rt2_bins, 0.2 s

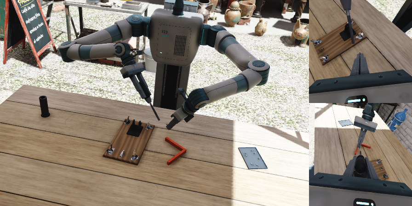R 536 -69 218, 41 61 -68, 89 -43 14, 33. L 605 74 103, -24 -43 -87, -87 50 0, 2. Base. Camera 1760 149 982, -83 -12 -54, -19 98 8

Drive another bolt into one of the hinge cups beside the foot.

0 129 136 122 132 127 130 210 128 128 128 128 128 128 255 128 128 128
